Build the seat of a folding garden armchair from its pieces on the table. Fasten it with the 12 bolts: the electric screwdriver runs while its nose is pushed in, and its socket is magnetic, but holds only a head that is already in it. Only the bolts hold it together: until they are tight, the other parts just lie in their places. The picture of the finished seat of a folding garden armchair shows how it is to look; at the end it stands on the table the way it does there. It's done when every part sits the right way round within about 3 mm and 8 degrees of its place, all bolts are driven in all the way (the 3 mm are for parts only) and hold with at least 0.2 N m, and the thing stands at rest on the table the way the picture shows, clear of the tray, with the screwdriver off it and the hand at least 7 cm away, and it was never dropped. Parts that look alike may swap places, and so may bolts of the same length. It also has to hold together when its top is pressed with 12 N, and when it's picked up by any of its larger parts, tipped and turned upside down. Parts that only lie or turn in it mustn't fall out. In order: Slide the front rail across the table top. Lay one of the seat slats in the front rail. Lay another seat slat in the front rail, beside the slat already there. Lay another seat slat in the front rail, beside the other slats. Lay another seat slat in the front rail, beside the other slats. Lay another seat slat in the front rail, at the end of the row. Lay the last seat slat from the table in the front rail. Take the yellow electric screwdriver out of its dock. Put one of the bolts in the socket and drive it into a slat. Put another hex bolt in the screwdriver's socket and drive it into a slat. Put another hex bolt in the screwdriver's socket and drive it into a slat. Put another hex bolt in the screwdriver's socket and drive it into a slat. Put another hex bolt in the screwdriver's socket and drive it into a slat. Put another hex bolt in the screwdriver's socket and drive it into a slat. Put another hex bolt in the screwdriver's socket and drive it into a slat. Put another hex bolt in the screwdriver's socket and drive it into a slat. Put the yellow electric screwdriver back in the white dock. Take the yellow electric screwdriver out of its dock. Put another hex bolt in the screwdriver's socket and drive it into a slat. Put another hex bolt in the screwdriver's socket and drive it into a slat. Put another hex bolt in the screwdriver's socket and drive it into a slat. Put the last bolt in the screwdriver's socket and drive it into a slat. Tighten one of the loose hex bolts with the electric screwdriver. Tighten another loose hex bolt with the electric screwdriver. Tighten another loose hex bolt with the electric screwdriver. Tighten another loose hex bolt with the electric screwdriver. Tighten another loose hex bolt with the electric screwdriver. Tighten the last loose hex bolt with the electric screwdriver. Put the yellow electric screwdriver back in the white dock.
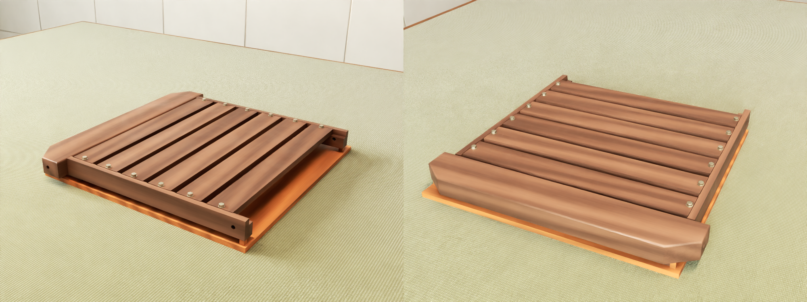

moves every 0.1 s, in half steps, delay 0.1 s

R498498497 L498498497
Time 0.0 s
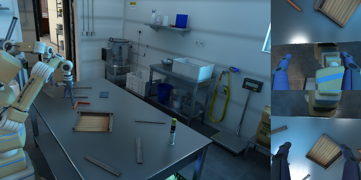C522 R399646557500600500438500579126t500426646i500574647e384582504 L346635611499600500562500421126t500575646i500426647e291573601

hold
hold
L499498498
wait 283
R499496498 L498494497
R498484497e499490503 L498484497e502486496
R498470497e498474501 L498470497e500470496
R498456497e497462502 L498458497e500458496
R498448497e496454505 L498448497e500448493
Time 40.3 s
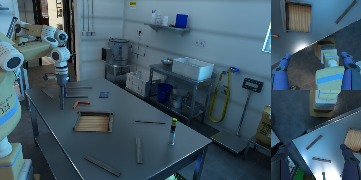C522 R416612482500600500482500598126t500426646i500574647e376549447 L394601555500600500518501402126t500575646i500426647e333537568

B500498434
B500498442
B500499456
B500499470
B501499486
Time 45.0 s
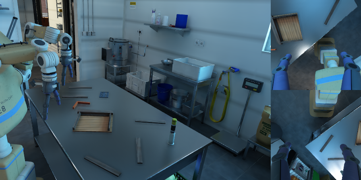C522 R412612459500600500504500600126t500426646i500574647e364549432 L406602536500600500499500400126t500573646i500427647e352538561

L490576544500462500500t500468505i500549503
L489586550500456500500t500472502i500543499
L487592551500452500500t500471498i500542492
L486594549500452500500t500515496i500485495
L486596549501452497500t500521495i500463497e534560576
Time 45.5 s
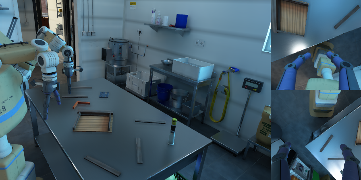C522 R412612459500600500504500600126t500426646i500574647e364549432 L405624548499600500535501406033t500534650i500484648e360545581

L485594547501452497500t500514496i500467499
L485590547500452500500t500504497i500480498
L485590547500452500500t500495499i500498499
L486590545500452500500i500501499
L486586545500454500500t500492500i500504500
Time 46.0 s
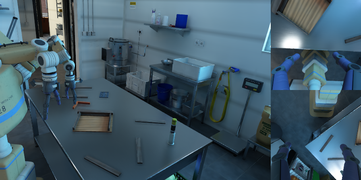C522 R412612459500600500504500600126t500426646i500574647e364549432 L402649561499600500571500430086t500552646i500449647e366561599

L488588548502452499500t500495500i500504500e515570545
L489588550502452499500t500491500i500505500
L487592551502452499500e505580544
L488590548502452499500t500493500i500512500
L488590548502452499500t500495500i500510500e493582538
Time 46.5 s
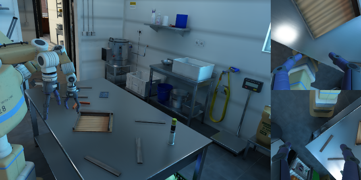C522 R412612459500600500504500600126t500426646i500574647e364549431 L399674574499600500594501467069t500541646i500455647e369578610

Re503502505 L488590545501456497500t500496500i500512500
L487594544499458498500t500495500i500505500e488580529
L491584534501468497500t500495500i500505500
L493576523502478499500t500495500i500503500e496564509
Re499506510 L499562513502488499500t500497499i500506499
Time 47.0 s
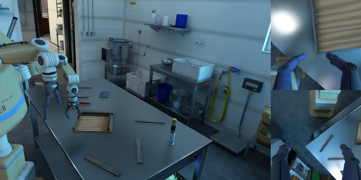C522 R412612459500600500504500600126t500426646i500574647e364549431 L397698586499600500600501502050t500534646i500467647e366598618

L500548507499494498500t500489498i500517496e502538499
L501528502t500499500i500501500
L497512499
Li500492502
hold
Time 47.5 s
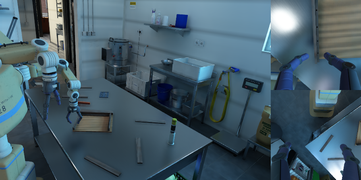C522 R412612459500600500504500600126t500426646i500574647e364549431 L397707587499600499600501506039t500529646i500474646e367606618

hold
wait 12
L499500498
L498514497
L497530495
L496536498
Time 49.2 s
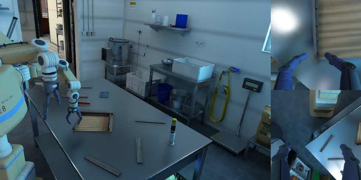C522 R412612459500600500504500600126t500426646i500574647e364549431 L397709587499600499600501506044t500531646i500470647e367607618

L498530497
L498516497
hold
hold
hold
hold
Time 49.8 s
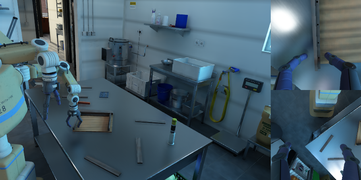C522 R412612459500600500504500600126t500426646i500574647e364549431 L397715586499600499600501506044t500531646i500470647e369610617

Lt500498500i500503500
Lt500495500i500505500
Li500505500
Lt500495500i500505500
Lt500495500i500505500
Lt500495500i500505500
Lt500495500i500505500
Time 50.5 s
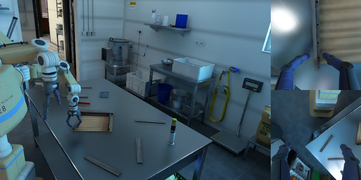C522 R412612459500600500504500600126t500426646i500574647e364549431 L397715586499600499600501506032t500525646i500476647e368610617

Lt500495500i500505500
Lt500495500i500505500
Lt500495500i500505500
Lt500498500i500505500
Lt500501500i500505500
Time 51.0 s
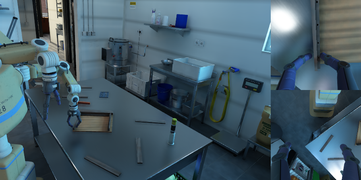C522 R412612459500600500504500600126t500426646i500574647e364549431 L397715587499600499600501506018t500518646i500483647e368610617

Lt500501500i500505500
Li500505500
Li500506500
Li500506500
Lt500490496i500513494
Lt500477489i500529481
Lt500466481i500542466
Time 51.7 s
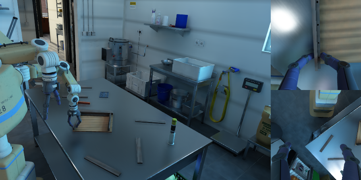C522 R412612459500600500504500600126t500426646i500574647e364549431 L397715586499600499600501506011t500518646i500490648e368610617

Lt500467480i500543465
Lt500467481
L509494511
L525496529
L540496544t500469482i500544465
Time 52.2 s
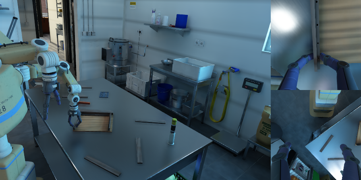C522 R412612459500600500504500600126t500426646i500574647e364549431 L398715588499600499600501506007t500515645i500491646e369610617

L546496549
L543494546
L540494544
L531494535
L523494525t500470483i500545464
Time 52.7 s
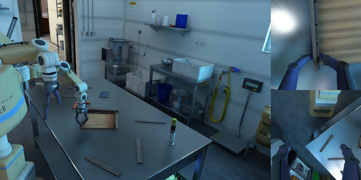C522 R412612459500600500504500600126t500426646i500574647e364549431 L409716600499600499600501506005t500513644i500490647e370610616

L517494520t500473484i500545464
L515494516502502499500
L516496518t500473485
L516496521
L517494523i500545463
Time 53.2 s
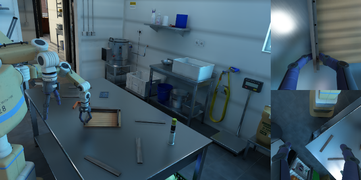C522 R412612459500600500504500600126t500426646i500574647e364549431 L414715604500600499600500505005t500513644i500490647e372611614

L517494520
L515494516
L513494517
L511496517
L510496515500502500500i500545462
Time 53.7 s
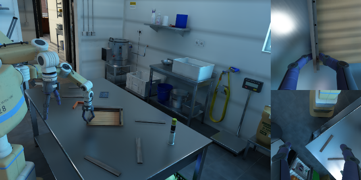C522 R412612459500600500504500600126t500426646i500574647e364549431 L419715610500600499600500505005t500513644i500490647e374611611

L509494513
L508494512
L508494512i500546462
L505496511502502499500
L501494509
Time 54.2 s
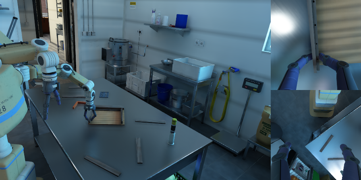C522 R412612459500600500504500600126t500426646i500574647e364549431 L422715614500600499600500504005t500513644i500491647e376612609

Li500546461
Lt500474486
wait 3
Lt500486494i500527484
Lt500499500i500501500
Lt500502500i500498500
Lt500504500i500497500
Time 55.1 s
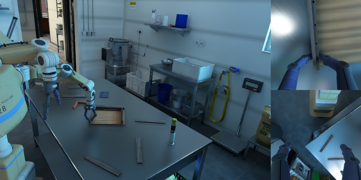C522 R412612459500600500504500600126t500426646i500574647e364549431 L422715615500600500600500504008t500514644i500489648e376612609

Lt500512501i500487499
Lt500518501i500483498
Lt500512501i500483498
Lt500503501i500492500
Li500499500
